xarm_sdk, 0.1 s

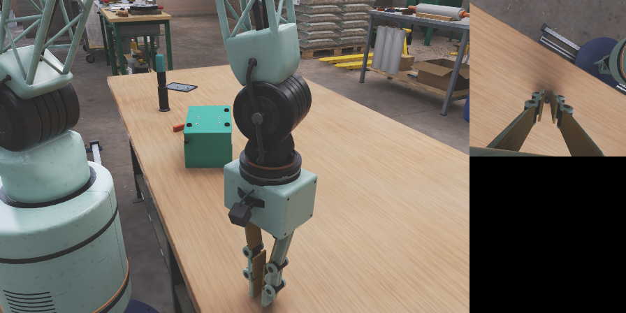R -180 -476 32, 0 0 -100, 67 74 0, 15. Base. Camera -652 -447 538, 89 4 -46, 5 -100 0
arm.set_servo_cartesian([-179.8, -475.6, 31.7, 179.9, 0.1, 137.6])
arm.set_gripper_position(73)
base.move(0.0, 0.0, 0.0)

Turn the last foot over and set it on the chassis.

arm.set_servo_cartesian([-169.8, -476.1, 60.7, 179.9, -0.6, 138.6])
arm.set_gripper_position(48)
